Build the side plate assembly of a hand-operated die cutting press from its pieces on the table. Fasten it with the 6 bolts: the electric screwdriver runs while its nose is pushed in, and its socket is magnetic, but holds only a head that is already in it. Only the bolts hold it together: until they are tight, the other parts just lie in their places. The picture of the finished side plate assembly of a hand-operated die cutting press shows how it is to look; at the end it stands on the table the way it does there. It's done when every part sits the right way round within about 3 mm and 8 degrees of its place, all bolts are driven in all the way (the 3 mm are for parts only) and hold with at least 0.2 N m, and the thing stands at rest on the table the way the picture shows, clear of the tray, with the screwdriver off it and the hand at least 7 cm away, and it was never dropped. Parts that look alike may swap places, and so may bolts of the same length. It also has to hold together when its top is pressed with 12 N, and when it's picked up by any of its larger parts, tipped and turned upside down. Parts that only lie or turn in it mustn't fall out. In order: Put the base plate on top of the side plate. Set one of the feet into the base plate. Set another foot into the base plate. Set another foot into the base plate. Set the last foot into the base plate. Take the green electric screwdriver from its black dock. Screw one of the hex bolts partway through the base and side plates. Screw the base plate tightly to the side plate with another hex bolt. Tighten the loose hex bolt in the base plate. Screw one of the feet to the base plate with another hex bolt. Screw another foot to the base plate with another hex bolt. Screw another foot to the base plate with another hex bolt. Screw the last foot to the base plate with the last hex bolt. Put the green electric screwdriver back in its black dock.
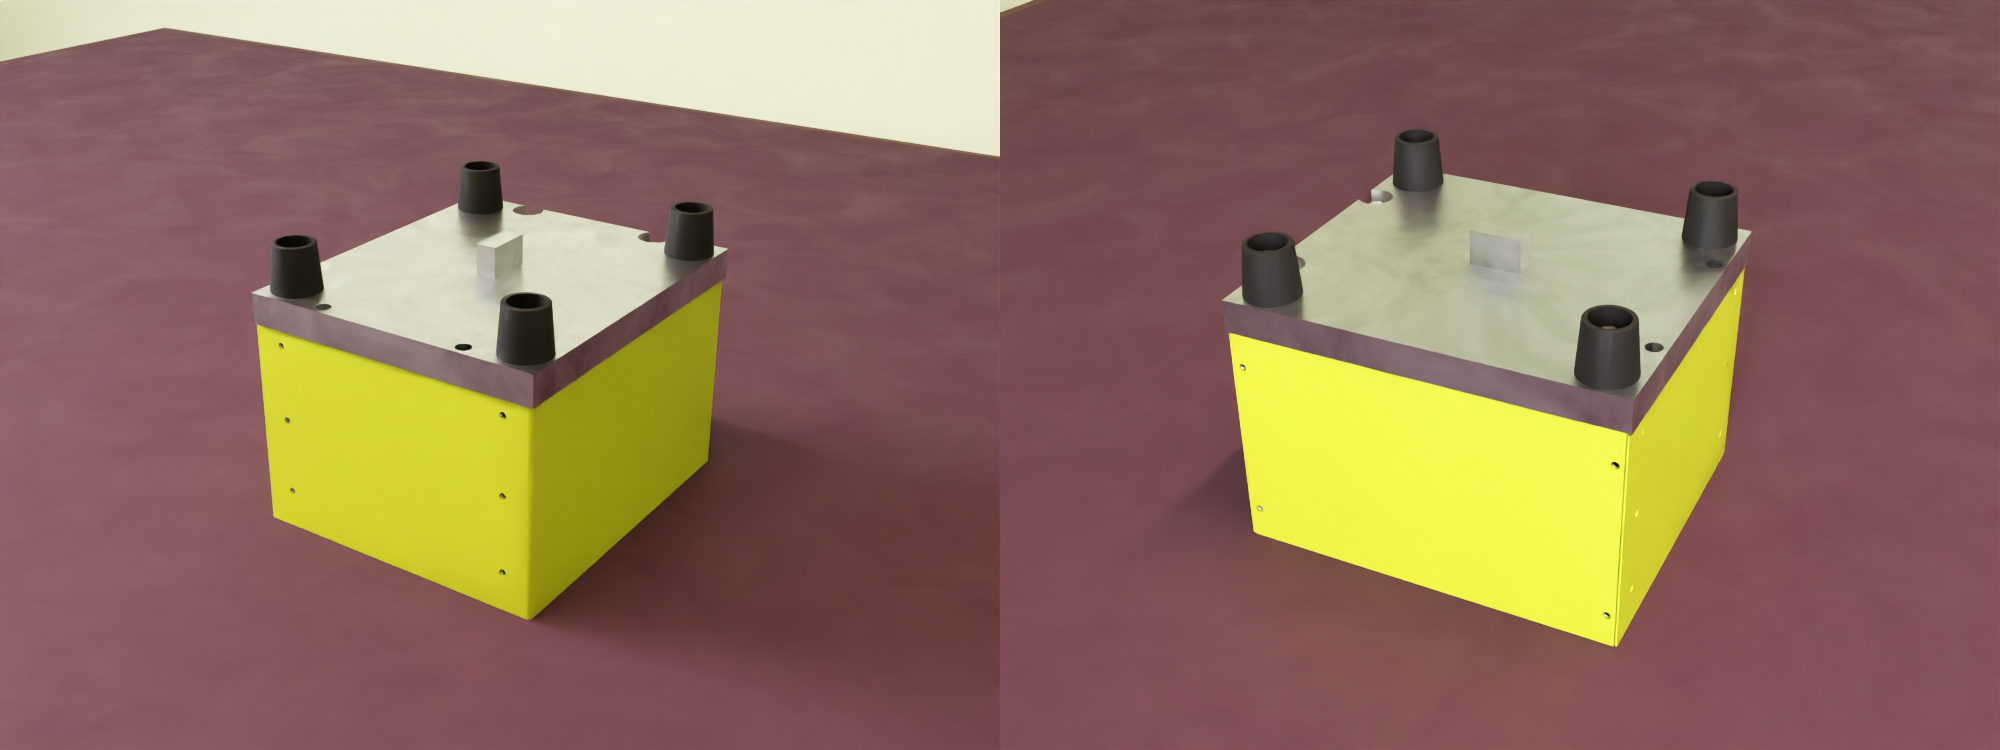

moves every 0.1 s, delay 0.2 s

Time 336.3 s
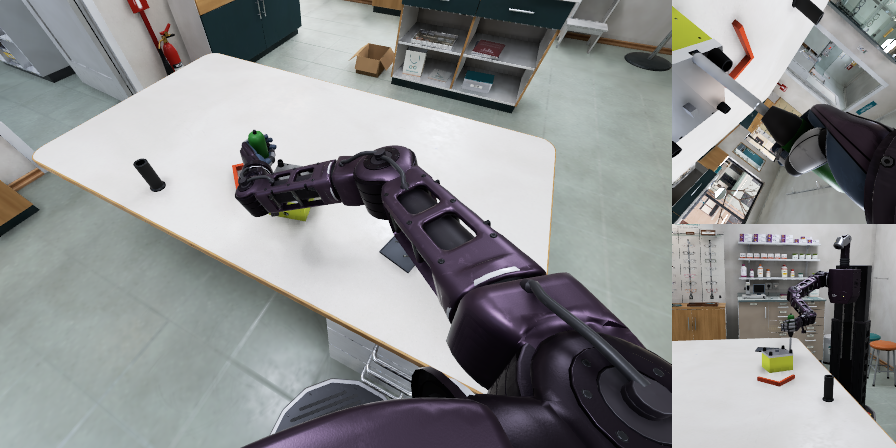C553 R460608390544514589410507544000t513536600i518539604m505529600r490538602l476540591e519571323 E482554

hold
hold
hold
hold
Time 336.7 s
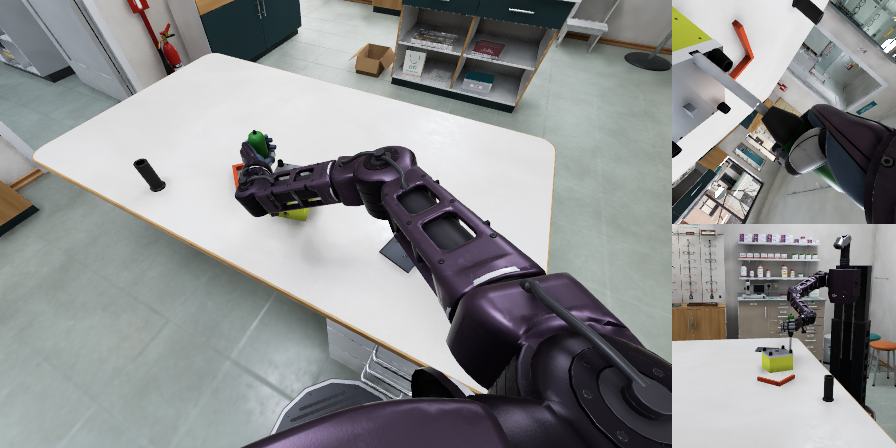C553 R460608390544514589410507544000t513536600i518539604m505529600r490538602l476540591e519571323 E482554

hold
hold
hold
hold
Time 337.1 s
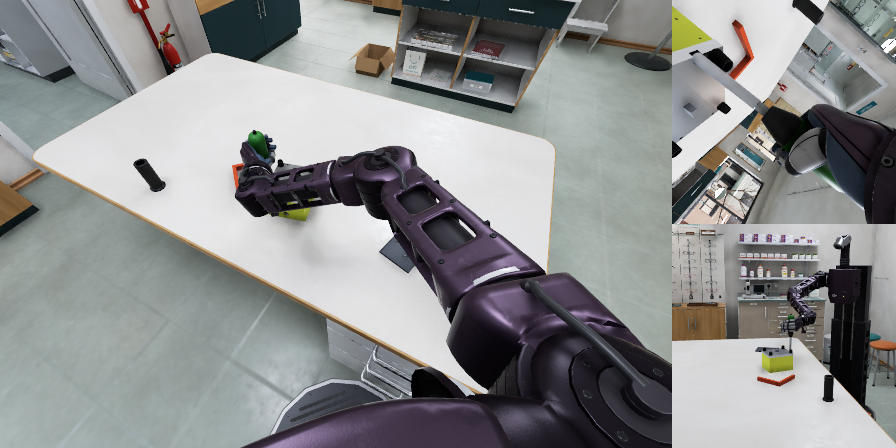C553 R460608390544514589410507544000t513536600i518539604m505529600r490538602l476540591e519571323 E482554

hold
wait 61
R500499499
R500498499
R500496500
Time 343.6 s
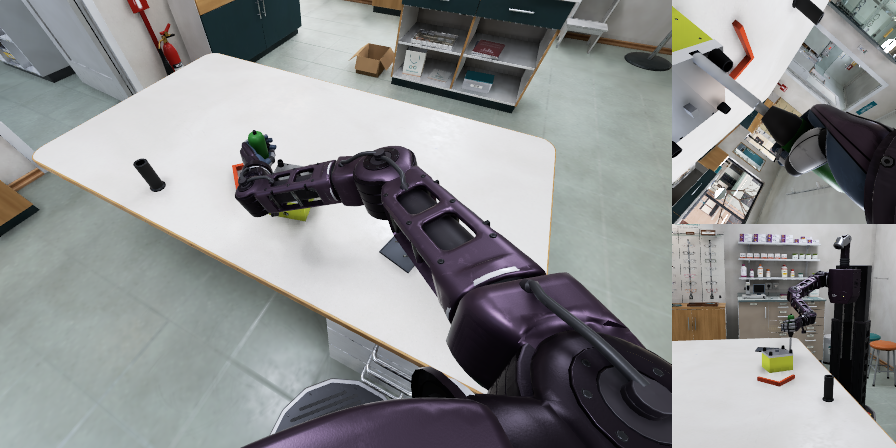C553 R460608390544514589410507544000t513536600i518539604m505529599r490538602l476540591e519571323 E482554

R499494499
R500491499
R503488498499501501500
R507490498497503502500
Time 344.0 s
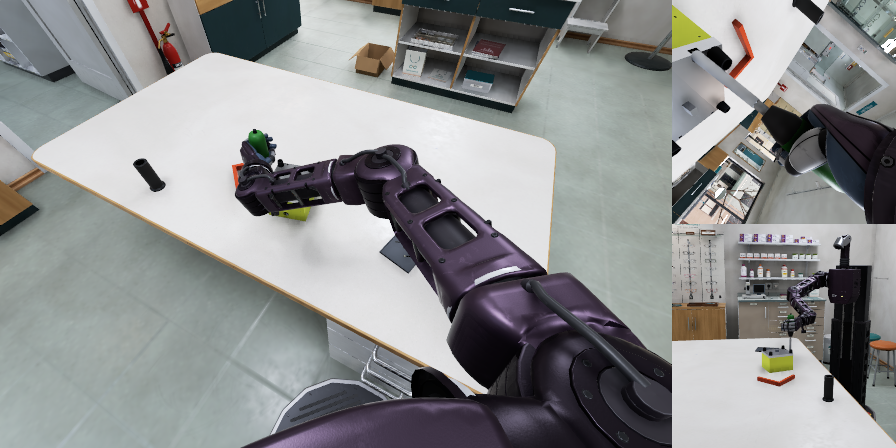C553 R460607389544514589410507544000t513536600i518539604m505529599r490538602l476540591e520570323 E482554

R512493498494504504500
R516497498492506506500e513492504
R522501498489508508500
R527505497487510509500
